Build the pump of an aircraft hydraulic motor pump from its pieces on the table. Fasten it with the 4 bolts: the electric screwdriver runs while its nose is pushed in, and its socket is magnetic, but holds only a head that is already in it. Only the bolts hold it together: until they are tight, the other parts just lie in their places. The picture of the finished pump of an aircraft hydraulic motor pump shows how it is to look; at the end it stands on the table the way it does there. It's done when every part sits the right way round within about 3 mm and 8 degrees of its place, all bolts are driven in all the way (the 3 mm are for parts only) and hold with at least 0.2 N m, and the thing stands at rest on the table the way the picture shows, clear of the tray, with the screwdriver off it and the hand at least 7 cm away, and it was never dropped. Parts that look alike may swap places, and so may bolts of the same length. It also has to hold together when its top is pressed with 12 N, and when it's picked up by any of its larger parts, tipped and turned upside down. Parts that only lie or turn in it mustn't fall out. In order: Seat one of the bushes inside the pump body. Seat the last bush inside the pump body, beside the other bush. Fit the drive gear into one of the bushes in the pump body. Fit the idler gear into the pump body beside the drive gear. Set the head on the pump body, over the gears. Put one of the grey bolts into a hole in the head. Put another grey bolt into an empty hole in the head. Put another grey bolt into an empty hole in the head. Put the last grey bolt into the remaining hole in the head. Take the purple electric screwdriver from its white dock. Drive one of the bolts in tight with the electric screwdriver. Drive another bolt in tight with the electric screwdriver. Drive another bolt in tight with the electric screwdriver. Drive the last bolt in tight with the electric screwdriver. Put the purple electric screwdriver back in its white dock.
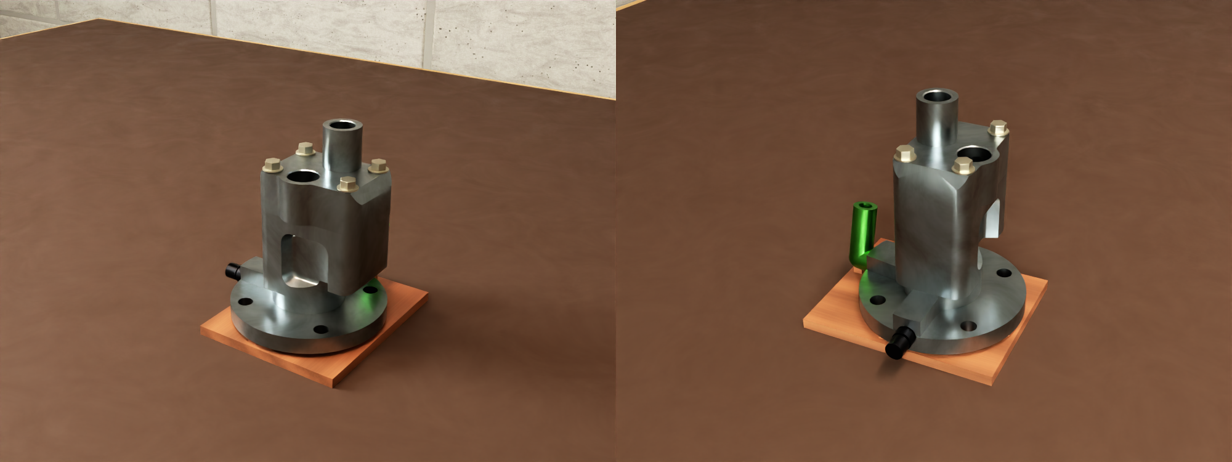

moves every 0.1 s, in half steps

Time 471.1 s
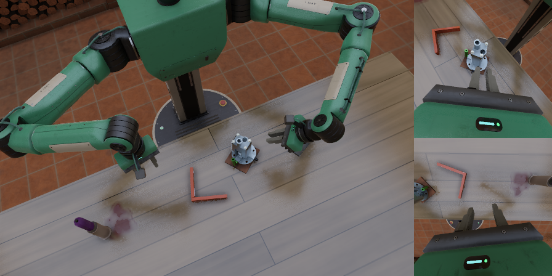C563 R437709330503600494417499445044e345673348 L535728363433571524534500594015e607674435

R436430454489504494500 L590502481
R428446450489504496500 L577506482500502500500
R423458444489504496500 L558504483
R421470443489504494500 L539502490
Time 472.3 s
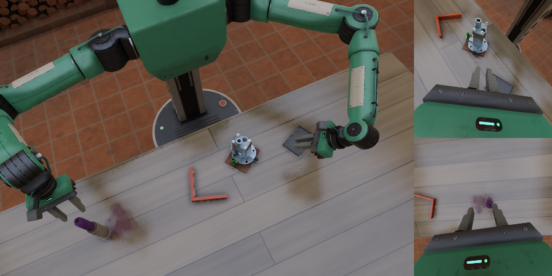C563 R388703294515595473412501452044e318678374 L557729357433570525535500594015e607677435

R479562487493502499500
R492546497
R500530500
R502518499
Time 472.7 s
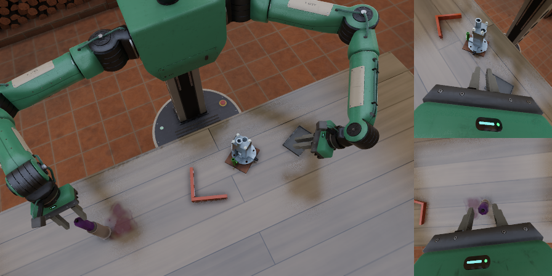C563 R385714292516594470412500453044e316679378 L557729357434570525535500594015e607677435

R503508501
hold
hold
hold
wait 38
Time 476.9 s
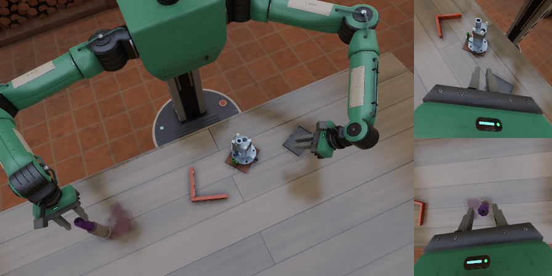C563 R385715292516594470412500453044e316679378 L557729357434570525535500594015e607677435

R500504500
R500518500
R500532500
R499542503499500498500
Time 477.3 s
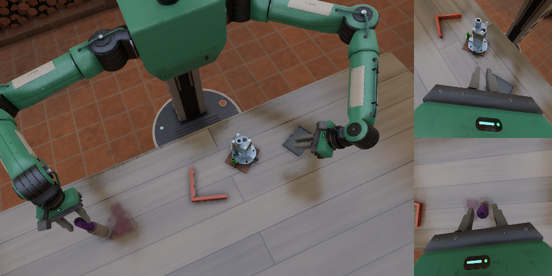C563 R385720291516594470412500453044e316680378 L557729357433570525535500594015e607677435

R500544504
R500538504
R501528502
R501516502
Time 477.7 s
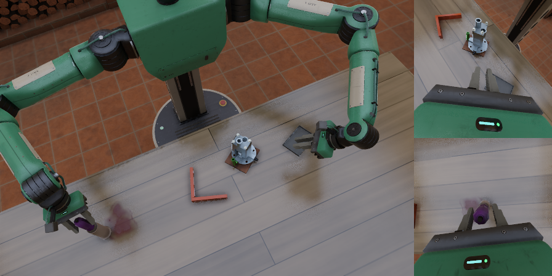C563 R385728291516594470412500453044e315680379 L557729357434570525535500594015e607677435

R501506502
R501502502
hold
R503500503498502501460
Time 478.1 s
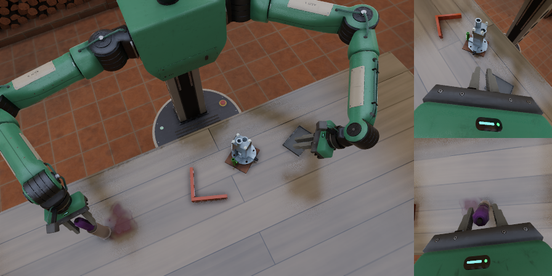C563 R385729291516594470412500453044e315681379 L557729357434570525535500594015e607677435

R502498504498502501460
R501496502500500500462
hold
hold
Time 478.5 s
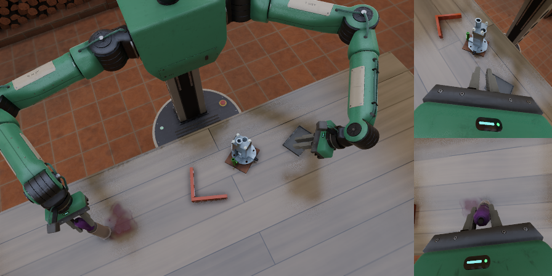C563 R386729291516594470411501453028e315681379 L557729357433570525535500594015e607677435

hold
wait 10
R499492503
R499472503
R499446503
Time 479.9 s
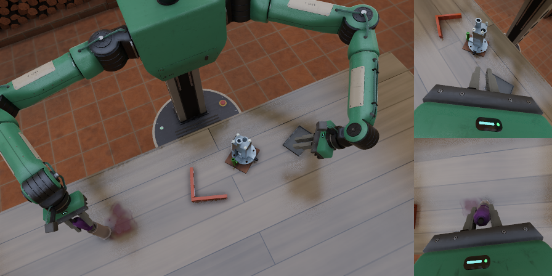C563 R385726291516594469411500454028e315680379 L557729357434570525535500594015e607677435

R503422503
R506408504
R505398502e513484479
R506394504
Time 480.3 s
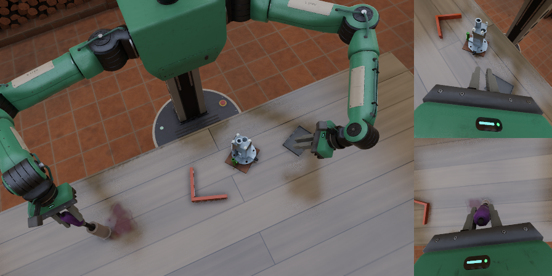C563 R386707291516594470411500453028e317679377 L557729357433570525535500594015e607676435

R520400515
R540414531
R564430542501500497500e525482467
R580446548
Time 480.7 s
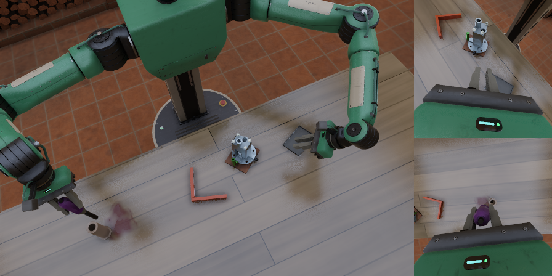C563 R396690298517594470411501454028e321675371 L557729357434570525535500594015e607676435

R588462551501500497500
R591474554501500497500e533486461
R589482555502500495500 Le498502496
R587484556e538486462
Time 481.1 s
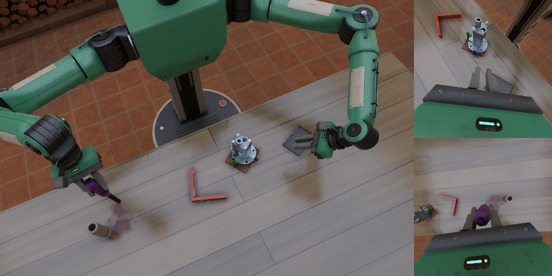C563 R414685308519594471411504454028e327671364 L557729357433570525535500594015e607677435

R592488556502498495500 Le498494496
R594496555e551494452
R594492555502500495500 Le498492494
R590498557503500497500e560492452
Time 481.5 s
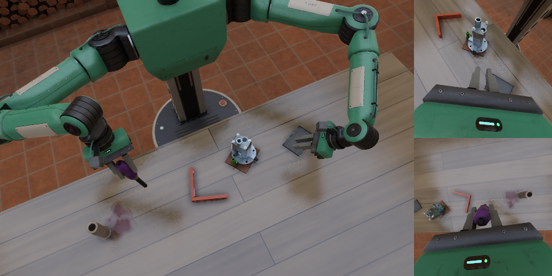C563 R434685320522594472412507454028e336668355 L557729357433570525535500594015e607677435

R590490557502500495500 Le498494496
R590496557e571488452
R591492559502498495500 Le498494494
R589500559e579488457
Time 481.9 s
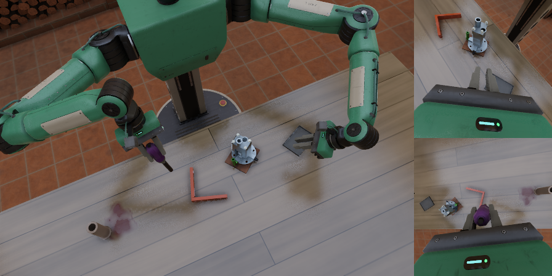C563 R453684332524593474412510453028e350664345 L557729357433570525535500594015e607677435

R588494558502500495500 Le498492494
R586502558e586488463
R587498560502500495500 Le498494494
R588506562
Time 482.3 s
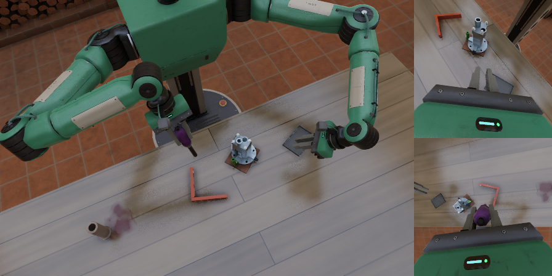C563 R472685344527593475412513454028e368659338 L557729357433570525535500594015e607677435

R590504561500498496500
R590514561503498497500
R590518557503500497500
R582528554501500497500
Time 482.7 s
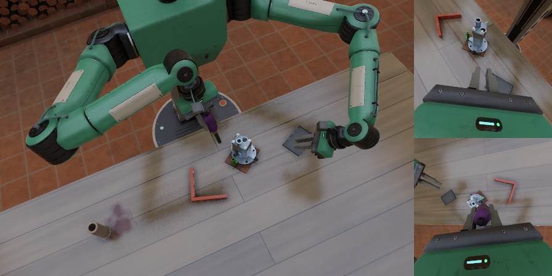C563 R492689356528593477413515454028e390656333 L557729357433570525535500594015e607676435

R566538547500500496500
R546542537
R524538520
R509528507
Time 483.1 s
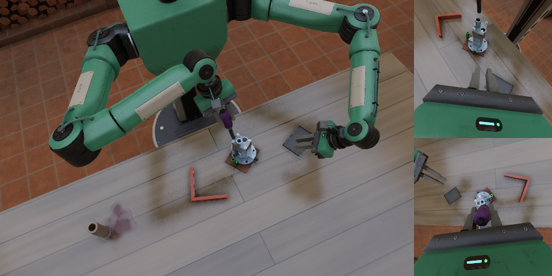C563 R501698362529593477413516454028e404658332 L557729357433570525535500594015e607676435

R501516502
R496508502
hold
hold
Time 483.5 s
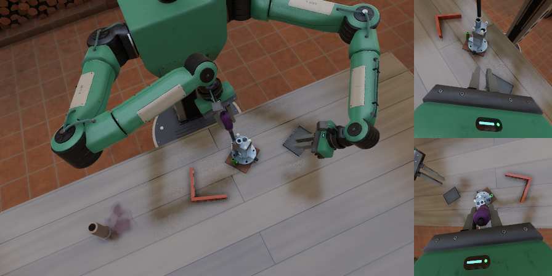C563 R501700362529593477413516454028e404660331 L557729357433570525535500594015e607676435

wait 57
R498498501
R496502500
R494504501
R493504499
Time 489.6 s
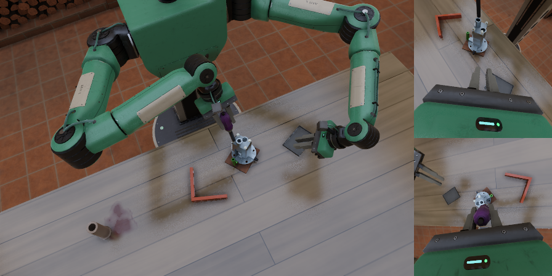C563 R501701362529593477413516454028e404661331 L557729357433570525535500594015e607676435

R492504497
R493504499
R494504501
R494504502
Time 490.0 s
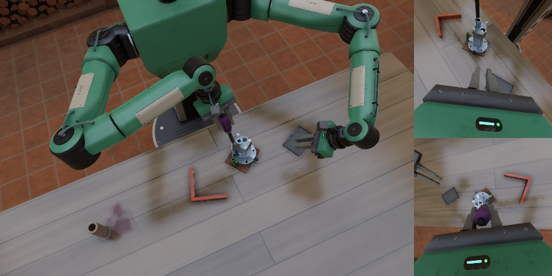C563 R500702361530593477413516454028e402662331 L557729357433570525535500594015e607676435

R497504503
R497502503
R499502503
hold
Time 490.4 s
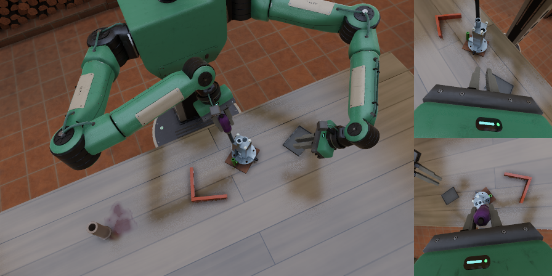C563 R500703362530593477413517454028e402662331 L557729357433570525535500594015e607676435

R502504504
R503504503
R506502504
R504502505
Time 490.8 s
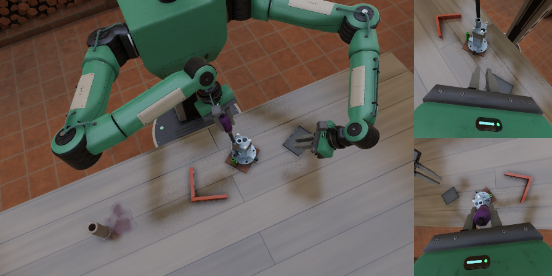C563 R501703362529593477413516454028e404662331 L557729357433570525535500594015e607676435

R507502506498500501500
R509498507496500506500
R513496510493500509500
R515496509494500511500
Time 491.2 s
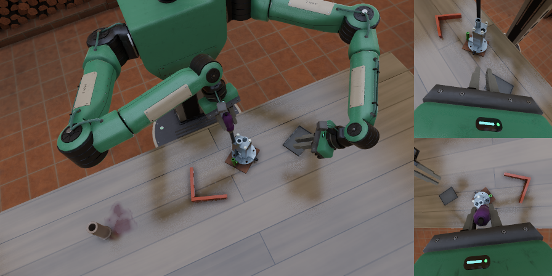C563 R503703363524593474412510454028e409660332 L557729357433570525535500594015e607676435

R515496509494500511500
R513496510494500511500
R508496508494500507500
hold
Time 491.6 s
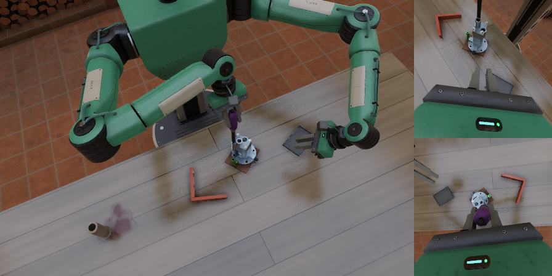C563 R506703365516594470412500453028e418656333 L557729357433570525535500594015e607676435

R496498502
R496500500
hold
R498502501
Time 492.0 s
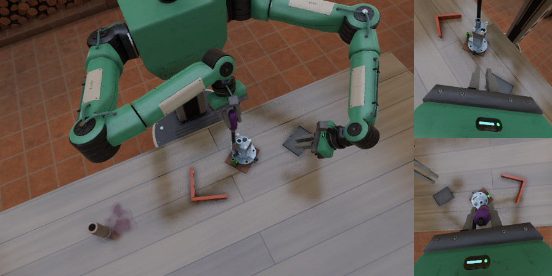C563 R506703364516594470412501453028e417656333 L557729357433570525535500594015e607676435

hold
hold
R496502502
hold
